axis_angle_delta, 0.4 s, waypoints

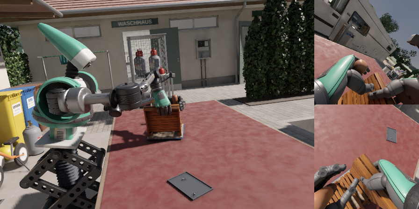R 547 -10 163, 16 45 -88, 15 -89 -43, 0, tips 26 44 122, 20 57 122, 4 45 124, -11 46 119, -28 51 108. L 609 9 199, -13 -98 -16, -98 14 -10, 35, tips 14 -12 124, 21 -62 125, 4 -62 125, -13 -63 121, -27 -65 109. Base. Camera 359 -1144 481, 12 97 -22, 99 -14 -9

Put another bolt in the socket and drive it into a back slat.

right position: 0.0 0.2 0.2; rotation: -0.90 -0.08 0.42 1.4; thumb: -0.4 3.7 -2.3; index: 0.0 -1.4 -0.5; middle: 0.2 -1.1 -0.6; ring: 0.0 0.0 0.0; little: 0.0 0.0 0.0
left position: 0.1 0.1 0.1; rotation: -0.73 0.55 -0.42 2.8; gripper: 1.9; thumb: 0.1 -2.0 0.0; index: 0.0 0.0 0.0; middle: 0.0 0.0 0.0; ring: 0.1 0.0 0.0; little: 0.0 -0.1 0.0
base: 0.0 0.0 0.0
